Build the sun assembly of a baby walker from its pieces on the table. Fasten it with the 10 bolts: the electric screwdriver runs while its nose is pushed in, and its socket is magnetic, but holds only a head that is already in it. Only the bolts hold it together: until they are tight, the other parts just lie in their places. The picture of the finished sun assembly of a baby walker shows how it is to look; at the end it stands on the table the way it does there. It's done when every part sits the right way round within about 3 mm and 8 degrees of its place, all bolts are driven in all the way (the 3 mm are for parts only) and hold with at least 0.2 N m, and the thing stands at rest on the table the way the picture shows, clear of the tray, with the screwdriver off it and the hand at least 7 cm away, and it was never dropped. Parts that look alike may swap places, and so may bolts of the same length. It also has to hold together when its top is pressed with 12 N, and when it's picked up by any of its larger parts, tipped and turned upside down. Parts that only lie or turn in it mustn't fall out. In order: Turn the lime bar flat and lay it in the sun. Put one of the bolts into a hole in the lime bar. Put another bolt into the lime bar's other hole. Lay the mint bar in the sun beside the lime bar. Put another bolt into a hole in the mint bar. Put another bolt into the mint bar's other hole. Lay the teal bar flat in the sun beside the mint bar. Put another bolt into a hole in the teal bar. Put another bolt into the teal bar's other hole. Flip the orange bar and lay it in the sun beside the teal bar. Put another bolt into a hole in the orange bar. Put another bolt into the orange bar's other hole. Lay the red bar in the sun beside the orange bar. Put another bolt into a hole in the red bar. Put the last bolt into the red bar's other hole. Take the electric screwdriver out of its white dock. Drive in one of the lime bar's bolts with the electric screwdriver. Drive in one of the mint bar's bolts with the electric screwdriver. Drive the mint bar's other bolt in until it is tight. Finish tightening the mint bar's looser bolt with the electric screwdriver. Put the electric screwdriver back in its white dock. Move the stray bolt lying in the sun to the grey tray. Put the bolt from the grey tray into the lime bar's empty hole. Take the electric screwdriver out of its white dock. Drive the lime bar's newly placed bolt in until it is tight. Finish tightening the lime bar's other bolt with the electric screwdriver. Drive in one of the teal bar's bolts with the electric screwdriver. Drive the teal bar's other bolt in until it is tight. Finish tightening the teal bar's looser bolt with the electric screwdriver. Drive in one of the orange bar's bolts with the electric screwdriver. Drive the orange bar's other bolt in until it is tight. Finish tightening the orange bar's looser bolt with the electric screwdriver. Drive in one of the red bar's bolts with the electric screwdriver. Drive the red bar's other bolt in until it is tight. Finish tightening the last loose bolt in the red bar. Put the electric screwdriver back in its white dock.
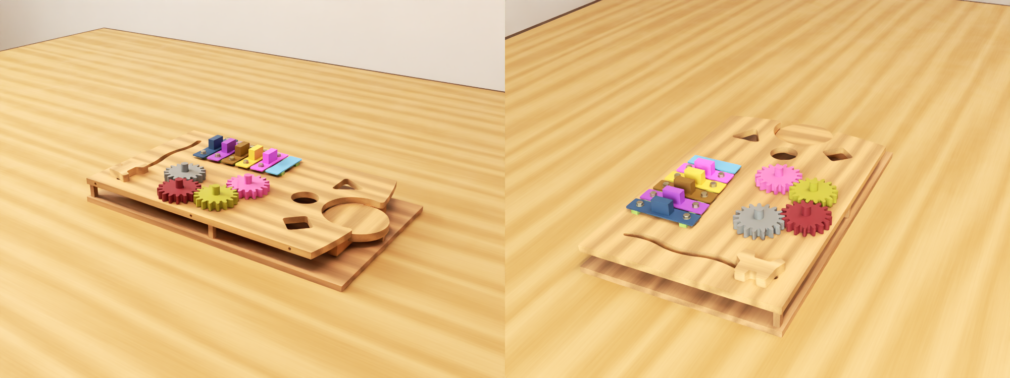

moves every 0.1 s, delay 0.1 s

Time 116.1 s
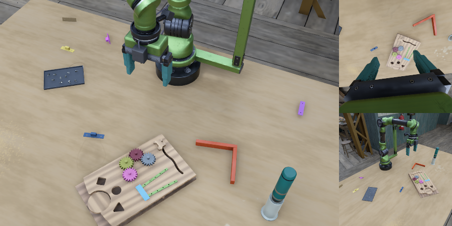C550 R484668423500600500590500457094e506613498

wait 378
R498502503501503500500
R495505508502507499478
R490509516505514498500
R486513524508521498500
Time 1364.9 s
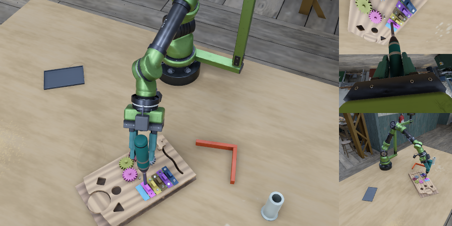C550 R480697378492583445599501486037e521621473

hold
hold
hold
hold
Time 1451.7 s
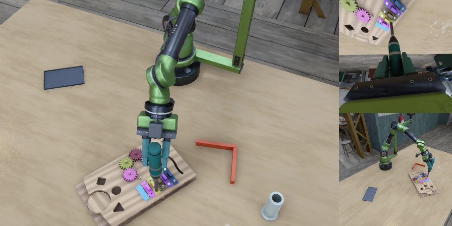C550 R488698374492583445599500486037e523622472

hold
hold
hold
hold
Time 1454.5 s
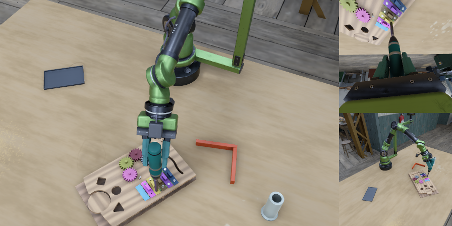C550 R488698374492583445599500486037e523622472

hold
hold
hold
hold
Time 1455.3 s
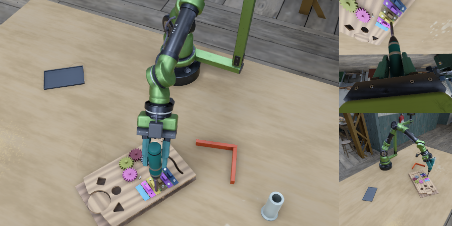C550 R488698374492583445599500486037e523622472

hold
hold
hold
hold
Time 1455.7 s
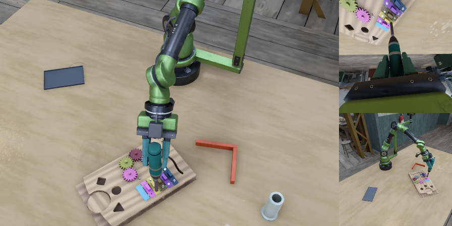C550 R488698374492583445599500486037e523622472

hold
hold
R501500500
R503500500e498499501
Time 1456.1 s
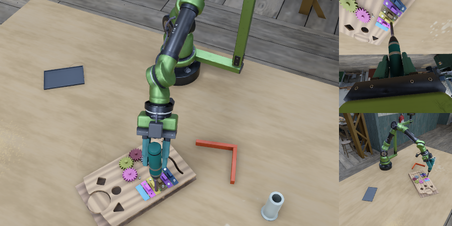C550 R488698374492583445599500486037e523622472

R502500501
R499500503
R498500501
R499500498
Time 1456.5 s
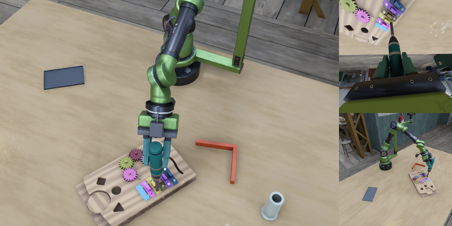C550 R488698374492583444599500486037e522621472

R501500499
R502500501
R501500502
R498500501
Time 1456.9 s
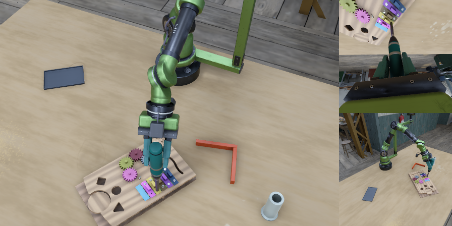C550 R489698374491583445599501486037e522622472

R497500499
R500500498
hold
R501500502
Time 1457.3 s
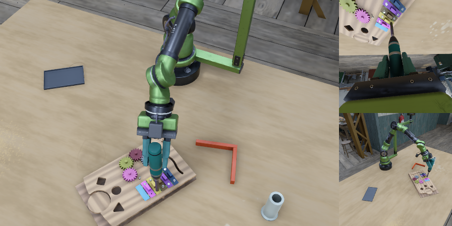C550 R488698374492583445599500486037e522622472

hold
R499500500
hold
hold
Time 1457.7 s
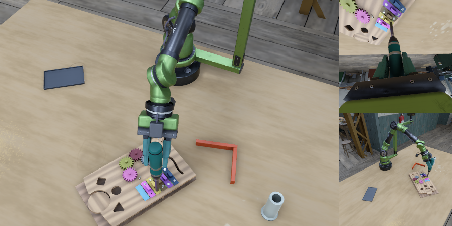C550 R488698374492583445599500486037e522622472

hold
hold
hold
hold
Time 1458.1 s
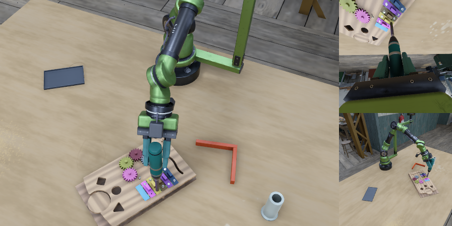C550 R488698374492583445599500486037e522622472

hold
hold
hold
hold
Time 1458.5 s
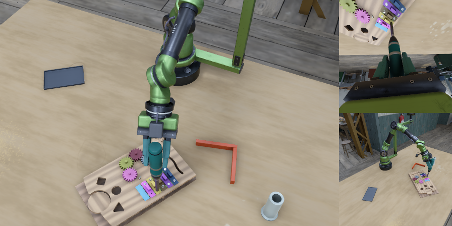C550 R488698374492583445599500486037e522622472

hold
hold
hold
hold
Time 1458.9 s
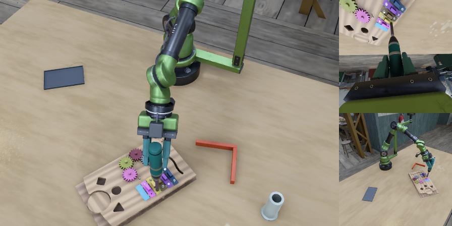C550 R488698374492583445599500486037e522622472

hold
hold
hold
hold
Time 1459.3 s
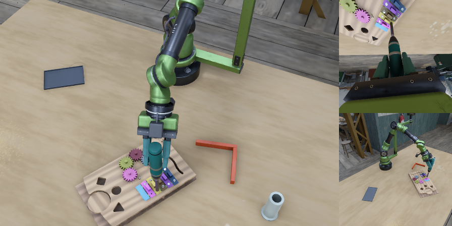C550 R488698374492583445599500486037e522622472

hold
hold
hold
hold
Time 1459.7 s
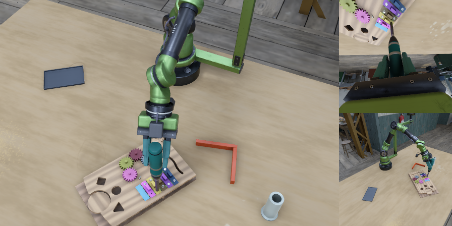C550 R488698374492583445599500486037e522622472

hold
hold
hold
hold
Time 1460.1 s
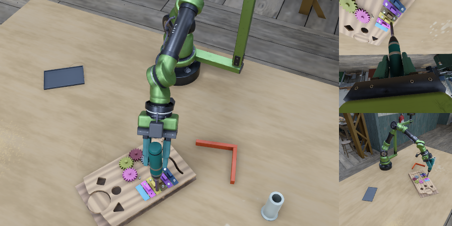C550 R488698374492583445599500486037e522622472

hold
hold
hold
hold
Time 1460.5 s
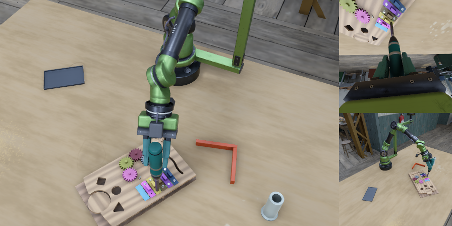C550 R488698374492583445599500486037e522622472

hold
hold
hold
hold
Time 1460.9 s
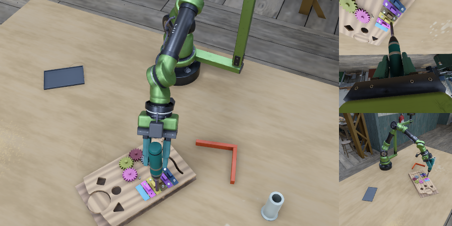C550 R488698374492583445599500486037e522622472

hold
hold
hold
hold
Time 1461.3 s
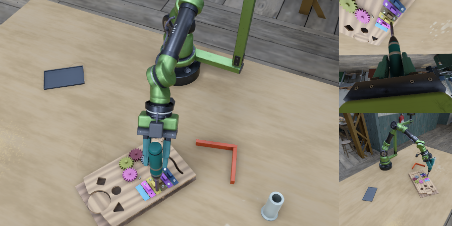C550 R488698374492583445599500486037e522622472

hold
hold
hold
hold
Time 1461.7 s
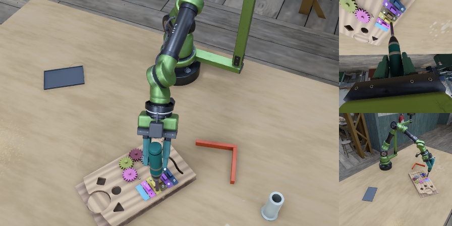C550 R488698374492583445599500486037e522622472

hold
hold
R500502501
R500504501
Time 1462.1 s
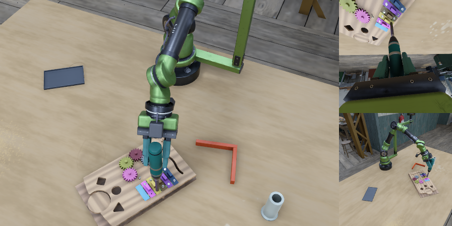C550 R488698374492583445599500486037e522622472

R500505501
R500505501
R500505501
R500506501
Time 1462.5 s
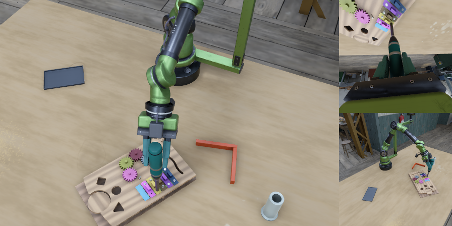C550 R488699374492583444599500486037e522621472

hold
hold
R501506501
hold
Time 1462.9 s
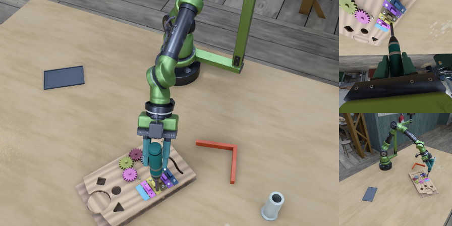C550 R488699374492583444599500486037e522621472

hold
hold
hold
hold
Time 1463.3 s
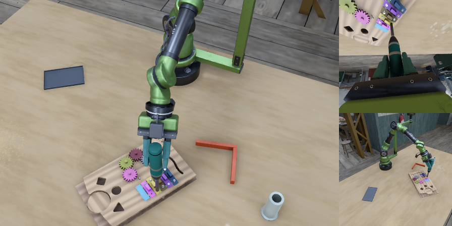C550 R488699374492582444599500486037e522621472

R500503500
R500501500
R500500500
R500500499
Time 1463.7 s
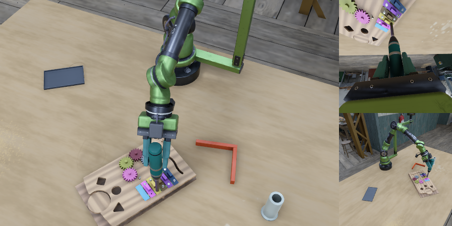C550 R488699374492583444599500486037e522622472

hold
hold
hold
hold
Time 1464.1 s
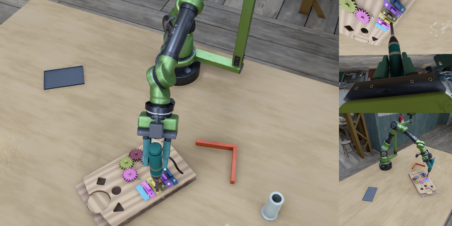C550 R488699374492583445599500486037e522622472

hold
hold
hold
hold
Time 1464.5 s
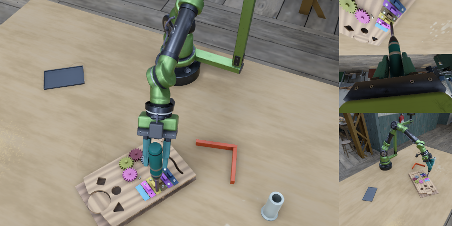C550 R488699374492583445599500486037e522622472

hold
hold
hold
hold
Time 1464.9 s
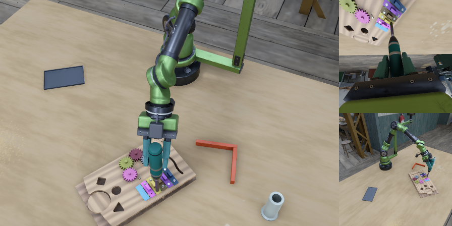C550 R488699374492583445599500486037e522622472

hold
hold
hold
hold
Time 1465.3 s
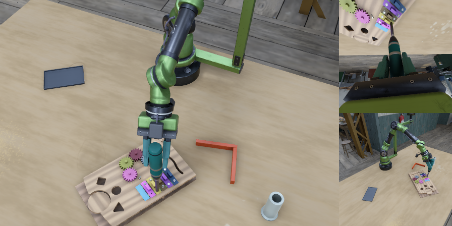C550 R488699374492583445599500486037e522622472

hold
hold
hold
hold
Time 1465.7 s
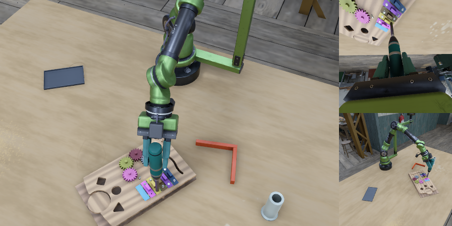C550 R488699374492583445599500486037e522622472

hold
hold
hold
hold
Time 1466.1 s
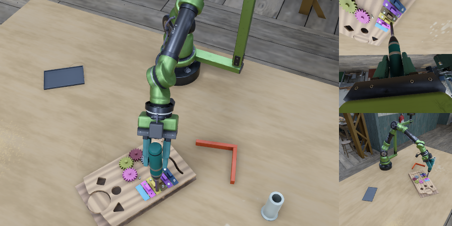C550 R488699374492583445599500486037e522622472

hold
hold
hold
hold
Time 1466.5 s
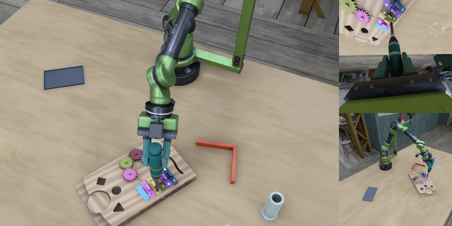C550 R488699374492583445599500486037e522622472

hold
hold
hold
hold
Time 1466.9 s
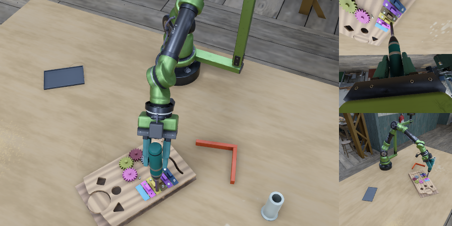C550 R488699374492583445599500486037e522622472

hold
R499501500500500500500
R497501499501500498500
R495501498502500496500
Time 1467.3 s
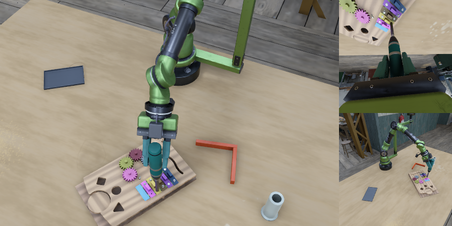C550 R488699374493583445599499486037e522622472

R491501496503500493500
R488502495504500491500
R487502494505500490500
R487503494505500489500
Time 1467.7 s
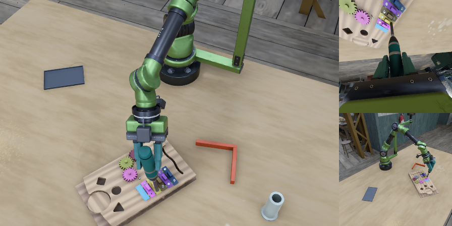C550 R484699372503586449598488486037e517623467

R486504494504500489500
R486505494504500490500
R487505494504501490500
R489505496503501492500
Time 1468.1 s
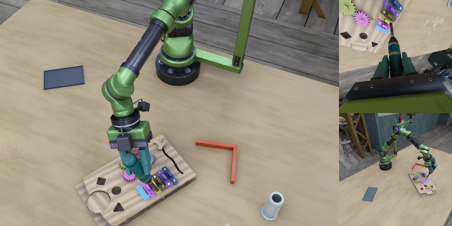C550 R478700370518588455595473485037e508628459

R494504497502500496500
R497502498501500499500
R499501499
R500499499
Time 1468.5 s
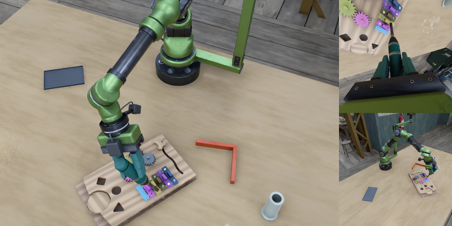C550 R475702369526587458592465483037e503632455

hold
R500497499
R499496499
R499494500
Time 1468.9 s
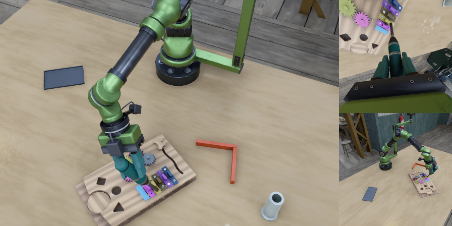C550 R475701368525587459592466483037e503632455

R500492500
R501490501499500501500
R503488503498500503500
R505488507497500506500
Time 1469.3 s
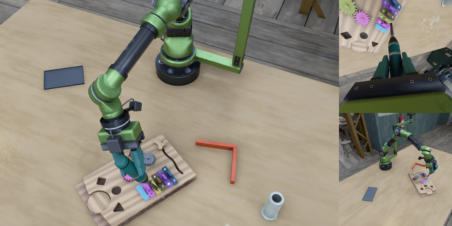C550 R475699369524587458593466483037e504631456

R506491511496500509500
R507493514495500511500
R507494517495500512500
R506496520495500512500
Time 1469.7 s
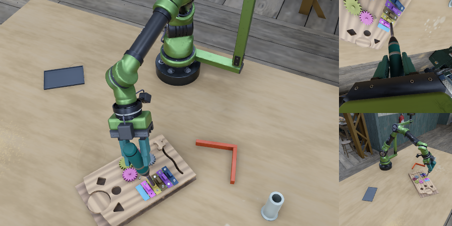C550 R478694374510587452597480485037e511625464

R504498521495500511500
R503500520496500510500
R502501517497500508500
R502501512498500505500
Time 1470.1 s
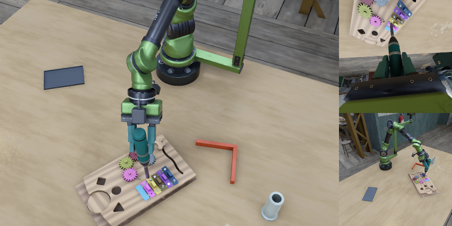C550 R480694383496584446599496486037e515618477

R501500506499500502500
hold
hold
hold
hold
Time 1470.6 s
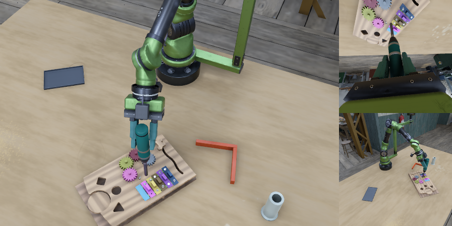C550 R480695385493583445599499486037e516617482

hold
R500500500499500501500
hold
R500499500500500500500
hold
